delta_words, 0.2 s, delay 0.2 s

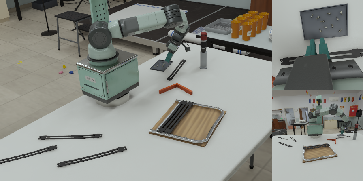R 125 942 2132, -39 91 16, 40 1 92, 13. Camera 1006, -4 47 88, 100 8 0

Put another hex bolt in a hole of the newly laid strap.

R left 26 down 16 away 75 tipaway 4 ccw 12 tipleft 12
